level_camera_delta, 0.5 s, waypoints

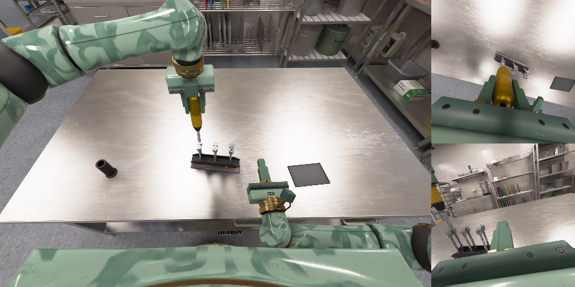R 146 483 262, -5 0 100, 100 0 5, 0. L -60 345 366, 0 100 0, 100 0 8, 33. Base. Head 0 55. Camera 1428, 0 82 57, 100 0 0

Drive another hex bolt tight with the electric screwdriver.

R500499500 L500504500500500500491 B500500500
